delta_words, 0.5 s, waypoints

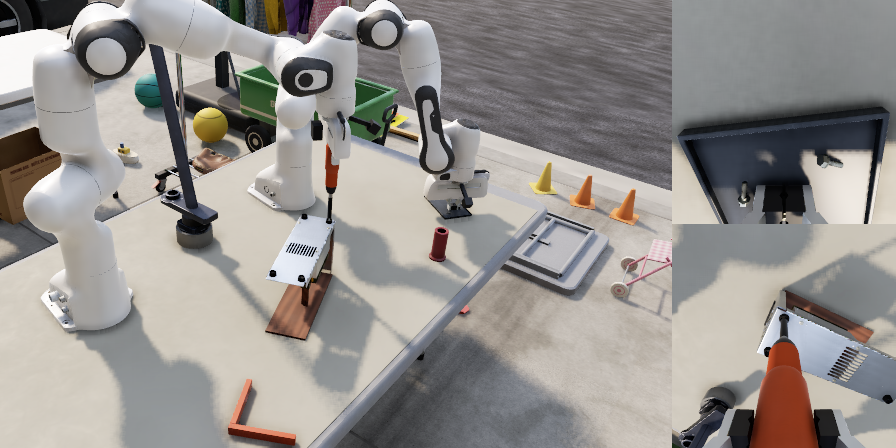R 33 655 1358, 2 100 1, 19 1 -98, 35. L 433 997 1741, 0 100 0, -98 0 -21, 2. Camera 1012, 3 53 85, 100 -6 0

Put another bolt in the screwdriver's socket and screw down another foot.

R up 1 close 35 L right 1 up 17 away 1 close 2
